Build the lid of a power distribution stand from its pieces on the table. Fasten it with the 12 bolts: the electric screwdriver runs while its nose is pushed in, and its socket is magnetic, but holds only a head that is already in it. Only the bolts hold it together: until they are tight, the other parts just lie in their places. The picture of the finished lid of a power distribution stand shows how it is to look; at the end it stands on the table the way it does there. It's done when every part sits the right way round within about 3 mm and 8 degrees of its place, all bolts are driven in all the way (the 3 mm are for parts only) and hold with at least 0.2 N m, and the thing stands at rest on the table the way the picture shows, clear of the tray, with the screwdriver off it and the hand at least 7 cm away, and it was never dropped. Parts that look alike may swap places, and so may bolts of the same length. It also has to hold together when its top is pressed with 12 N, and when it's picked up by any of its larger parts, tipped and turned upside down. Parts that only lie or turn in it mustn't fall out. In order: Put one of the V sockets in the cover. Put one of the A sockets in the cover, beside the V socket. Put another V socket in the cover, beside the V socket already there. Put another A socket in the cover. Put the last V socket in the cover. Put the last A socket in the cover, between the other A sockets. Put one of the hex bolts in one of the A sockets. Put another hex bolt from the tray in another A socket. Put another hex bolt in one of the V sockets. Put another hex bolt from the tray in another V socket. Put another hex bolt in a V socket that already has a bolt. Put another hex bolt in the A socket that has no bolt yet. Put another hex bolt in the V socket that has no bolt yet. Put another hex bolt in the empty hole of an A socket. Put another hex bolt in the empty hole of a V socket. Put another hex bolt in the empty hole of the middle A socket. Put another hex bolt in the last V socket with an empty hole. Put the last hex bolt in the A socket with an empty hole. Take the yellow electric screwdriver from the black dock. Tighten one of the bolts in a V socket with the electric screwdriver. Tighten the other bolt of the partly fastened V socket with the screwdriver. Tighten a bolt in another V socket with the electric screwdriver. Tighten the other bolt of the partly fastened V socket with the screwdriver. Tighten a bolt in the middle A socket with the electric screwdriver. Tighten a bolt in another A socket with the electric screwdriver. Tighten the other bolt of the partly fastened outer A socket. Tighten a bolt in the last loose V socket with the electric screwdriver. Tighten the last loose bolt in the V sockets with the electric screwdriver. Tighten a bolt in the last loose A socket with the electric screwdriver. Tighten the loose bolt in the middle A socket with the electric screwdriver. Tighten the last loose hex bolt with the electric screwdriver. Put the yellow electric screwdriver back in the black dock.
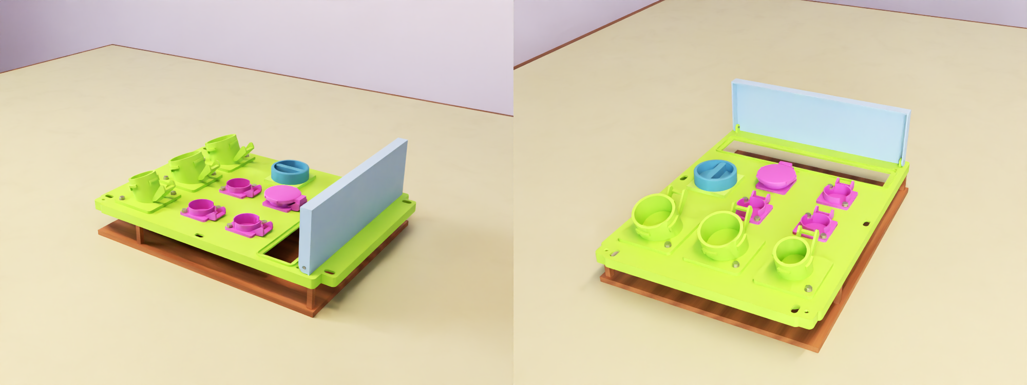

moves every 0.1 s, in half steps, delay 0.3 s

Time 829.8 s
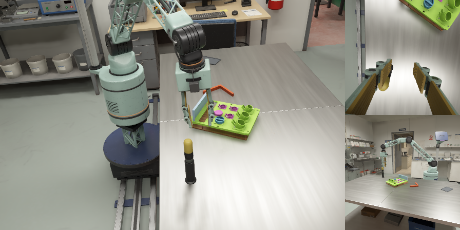C535 R511675486507600501599493489061e456563585

R478480464497538504500
R475482463497536504500
R476488461497536504500
R475494459497536504500
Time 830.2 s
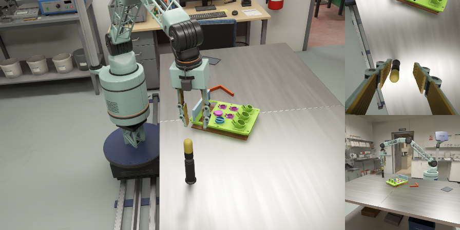C535 R507671479504600499593496463061e455565583

R477504462497534504500
R480518472500528504500
R488530484500520504500
R495532494499512503500
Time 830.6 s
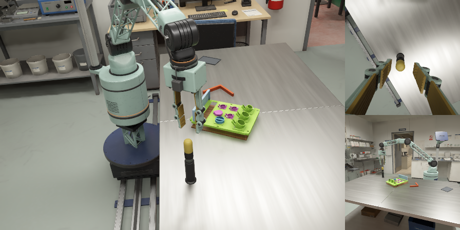C535 R502668471501600497580497440061e453569578

R498522501
hold
R500504500
hold
